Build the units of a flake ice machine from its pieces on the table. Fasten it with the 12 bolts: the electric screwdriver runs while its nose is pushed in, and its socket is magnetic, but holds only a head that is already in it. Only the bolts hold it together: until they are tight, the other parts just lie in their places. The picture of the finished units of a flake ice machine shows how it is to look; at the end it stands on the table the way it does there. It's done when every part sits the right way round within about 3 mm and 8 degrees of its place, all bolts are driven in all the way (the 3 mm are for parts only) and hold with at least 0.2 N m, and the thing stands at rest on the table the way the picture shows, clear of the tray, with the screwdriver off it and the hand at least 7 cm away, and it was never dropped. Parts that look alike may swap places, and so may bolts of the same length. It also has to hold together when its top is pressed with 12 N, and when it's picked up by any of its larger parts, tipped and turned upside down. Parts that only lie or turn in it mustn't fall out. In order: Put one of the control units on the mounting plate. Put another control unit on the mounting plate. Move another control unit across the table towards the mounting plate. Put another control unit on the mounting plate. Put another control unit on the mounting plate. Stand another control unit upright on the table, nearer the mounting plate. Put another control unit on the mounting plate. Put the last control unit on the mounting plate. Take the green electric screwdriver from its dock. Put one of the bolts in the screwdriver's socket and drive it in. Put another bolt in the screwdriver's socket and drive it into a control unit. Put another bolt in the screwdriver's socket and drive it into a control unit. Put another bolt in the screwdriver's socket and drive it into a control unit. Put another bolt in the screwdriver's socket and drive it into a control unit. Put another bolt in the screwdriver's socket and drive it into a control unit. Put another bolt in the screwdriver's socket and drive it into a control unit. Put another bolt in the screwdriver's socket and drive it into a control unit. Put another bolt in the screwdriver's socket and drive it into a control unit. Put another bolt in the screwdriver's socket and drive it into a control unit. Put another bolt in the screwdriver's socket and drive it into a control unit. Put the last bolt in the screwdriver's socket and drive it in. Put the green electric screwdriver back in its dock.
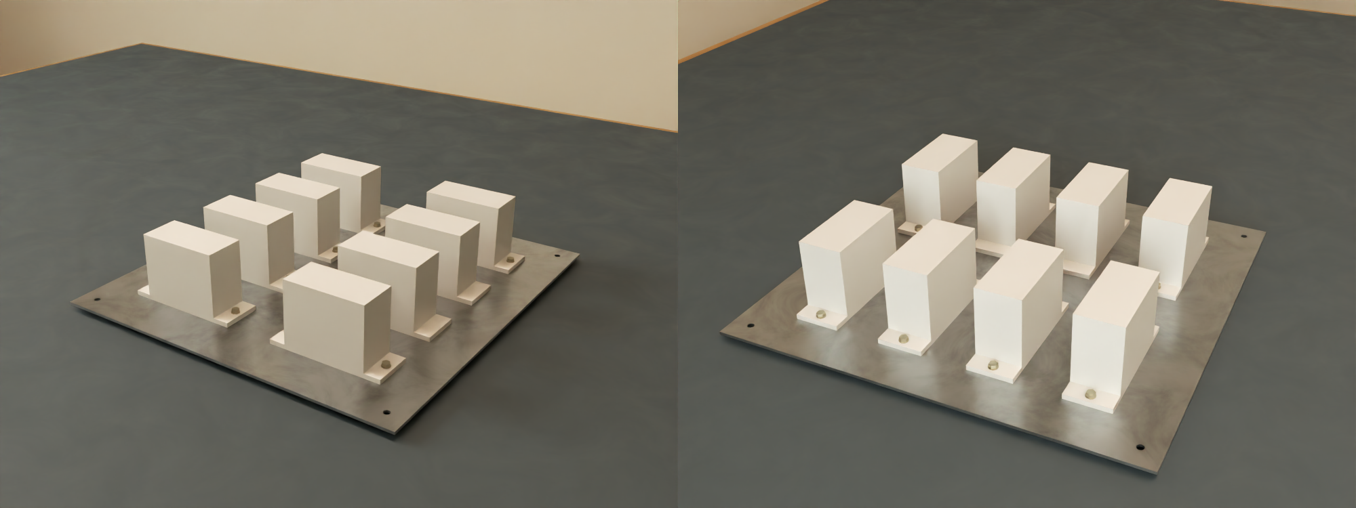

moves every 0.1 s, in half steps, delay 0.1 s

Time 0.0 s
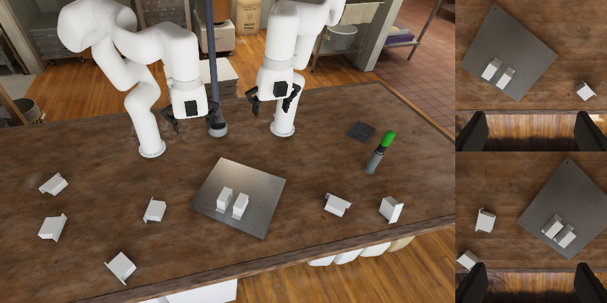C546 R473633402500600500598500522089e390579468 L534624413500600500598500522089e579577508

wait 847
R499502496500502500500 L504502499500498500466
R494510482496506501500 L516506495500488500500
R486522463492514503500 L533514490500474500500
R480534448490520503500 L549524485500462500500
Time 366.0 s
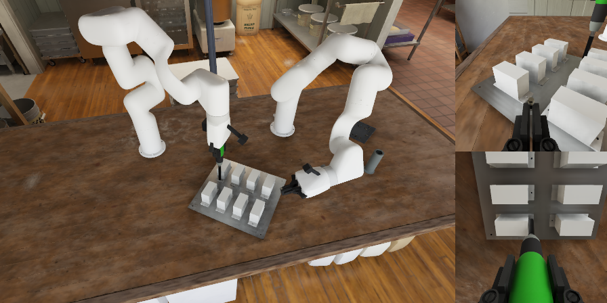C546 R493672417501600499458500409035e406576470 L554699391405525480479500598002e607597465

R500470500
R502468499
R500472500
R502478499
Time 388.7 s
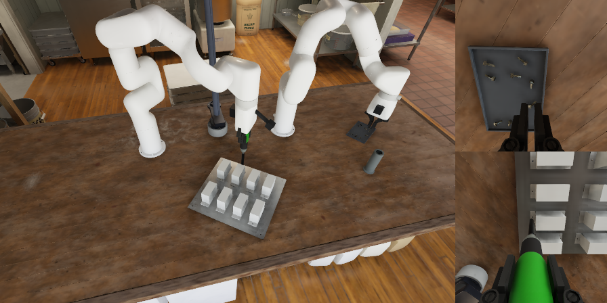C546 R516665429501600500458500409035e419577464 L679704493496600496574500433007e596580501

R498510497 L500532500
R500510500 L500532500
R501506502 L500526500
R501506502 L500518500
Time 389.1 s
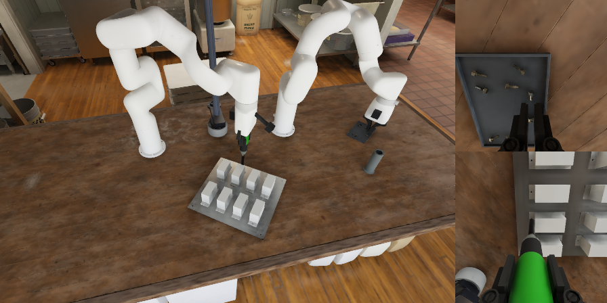C546 R516668428501600500457500409035e420577464 L679710493496600496573500432007e601582501

R500506500 L500514500
R500506500 L500508500
R499502498 L500504500
R498502497 L502504499
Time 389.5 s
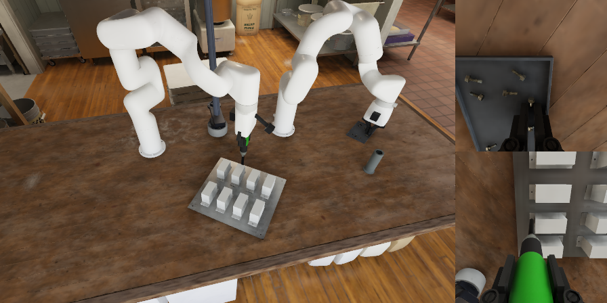C546 R516669428501600500458500409035e420577464 L679713493496600496573500432007e603583501

hold
R502502499
R504500502
R504498505
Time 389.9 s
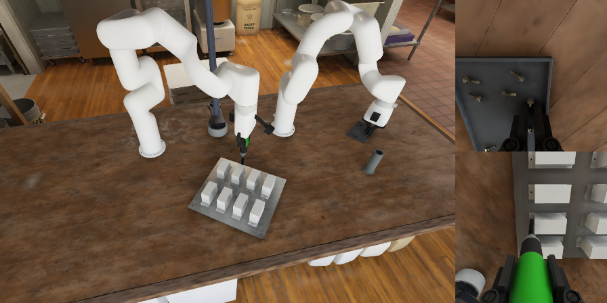C546 R516670428500600500457501410035e420577463 L679713493496600496573500432006e603583501

R501498504
R497498502
R494498499
R498500497502500499500
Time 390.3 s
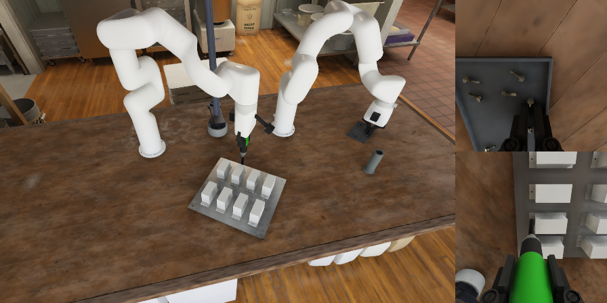C546 R516670428501600500458500409035e420577464 L679713493496600496573500432006e604583501

R502502499
hold
hold
hold
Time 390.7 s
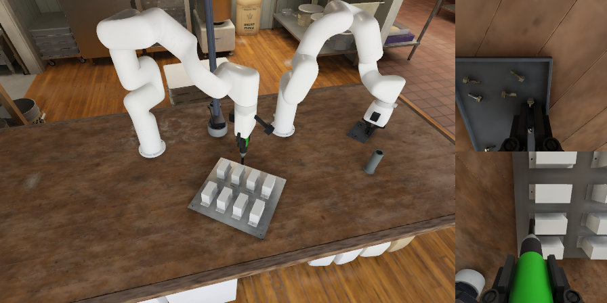C546 R516670428501600500458500409035e420577464 L679713493496600496573500432006e604583501

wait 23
L500502500500502500495
R502502499
R502504499
R503504500
R501502502 L500498500
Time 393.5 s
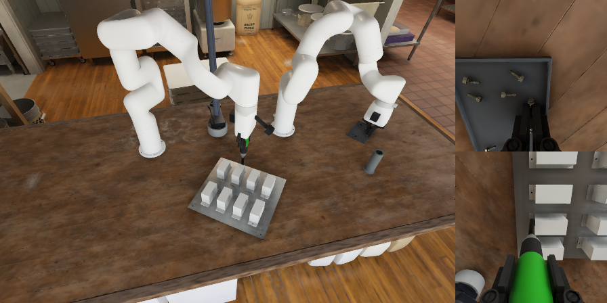C546 R516671428501600500458500409035e421577463 L679713493496600496572500431003e604583501

R497502502
R494502502 L500502500
R498502497 L500504500
R501504494
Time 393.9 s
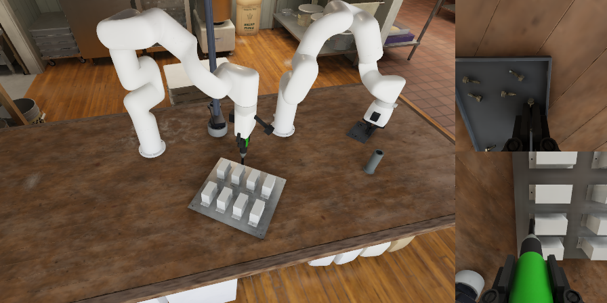C546 R516671428501600500458500409035e420577464 L679713493496600496572500431002e604583501

R503504498
R502504503 L500492500
R500508503 L500472500
R498510501 L490450490496510501500
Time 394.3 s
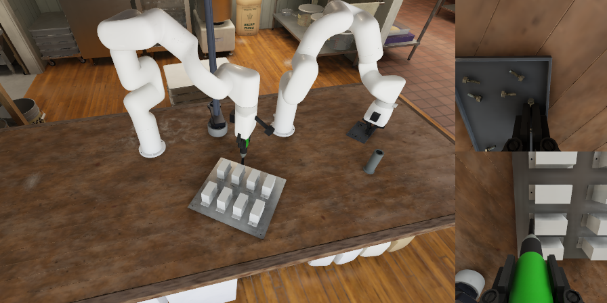C546 R516671428500600500458501409035e421577463 L679713493496600496572500431002e603583501

R497510500 L467442470491530505500
R498510501 L443444453488546507500
R498512501 L432452444486556511500
L424458438481564512500
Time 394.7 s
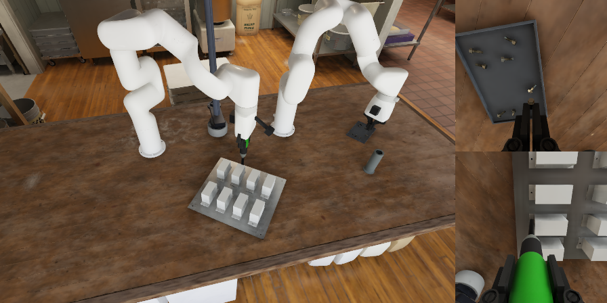C546 R516671428501600500458500409035e421577463 L672702487493599491558497418002e592579501

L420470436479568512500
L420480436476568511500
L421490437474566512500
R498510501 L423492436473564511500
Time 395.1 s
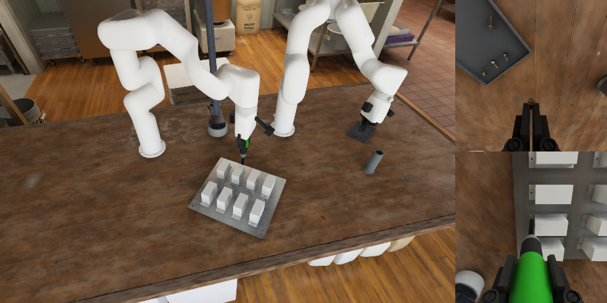C546 R516672428500600500458500409035e421577463 L656695473479596484513486402002e581577500

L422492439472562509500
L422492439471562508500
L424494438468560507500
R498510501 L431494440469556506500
